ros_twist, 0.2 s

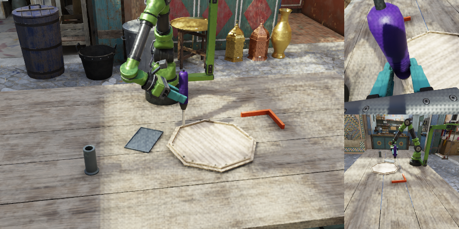R 287 26 907, -3 86 -51, 100 4 0, 33. Camera 1481 -205 1527, -86 14 -50, 16 99 1

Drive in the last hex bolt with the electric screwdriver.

twist: {linear: {x: 0.004, y: 0.003, z: 0.012}, angular: {x: 0.00, y: 0.00, z: 0.00}}
gripper: {position: 0.000}
